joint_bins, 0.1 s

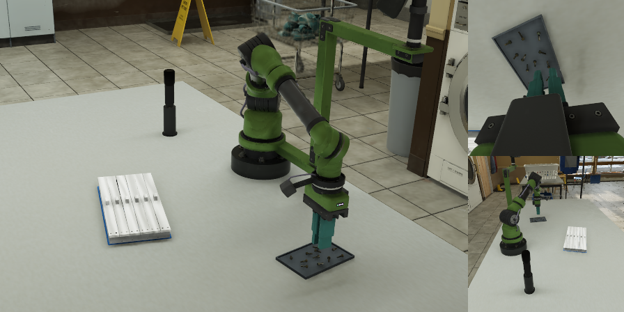R joints -48 51 40 78 -55 75 -105, 158 490 822, 1 0 -100, 5 100 0, 13. Camera 950 1445 1538, -47 -79 -40, -87 50 3

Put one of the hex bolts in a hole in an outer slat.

128 129 128 127 128 127 128 35
